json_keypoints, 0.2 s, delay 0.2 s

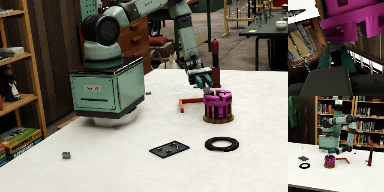R 378 77 144, 49 -87 -9, 87 48 7, 25. Camera 847 -1475 603, -41 86 -29, 91 40 -8
{"arm": {"points": [319.5, 181.2, 155.8, 358.4, 66.2, 142.8, 397.8, 88.0, 146.0]}}

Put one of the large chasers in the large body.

{"arm": {"points": [318.6, 181.4, 153.1, 368.4, 72.5, 140.7, 385.9, 82.1, 142.2]}}
